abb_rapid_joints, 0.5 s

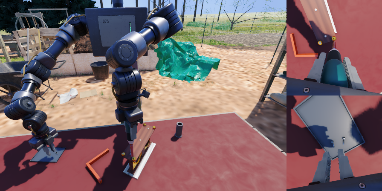R joints 51 28 -67 50 -68 -27 29, 551 -330 56, 0 0 -100, -95 32 0, 16. L joints 94 3 -122 56 -65 21 92, 643 124 289, 0 0 -100, 82 57 0, 34. Torso joints 910. Base. Camera 1036 199 665, -88 -5 -48, -5 100 -2
T_ROB_R: MoveAbsJ [51.0,27.8,-67.2,50.3,-68.2,-26.6,29.0], vmax, fine, tool0;
T_ROB_R: g_MoveTo 16.3;
T_ROB_L: MoveAbsJ [94.4,2.6,-121.5,55.7,-65.4,20.8,91.5], vmax, fine, tool0;
T_ROB_L: g_MoveTo 34.1;
Set_torso [909.8];
Set_base [0.0,0.0,0.0];

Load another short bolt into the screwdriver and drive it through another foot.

T_ROB_R: MoveAbsJ [51.0,27.9,-67.2,50.3,-68.2,-26.6,29.0], vmax, fine, tool0;
T_ROB_L: MoveAbsJ [93.9,4.3,-120.6,58.9,-65.0,18.5,92.8], vmax, fine, tool0;
T_ROB_L: g_MoveTo 24.6;
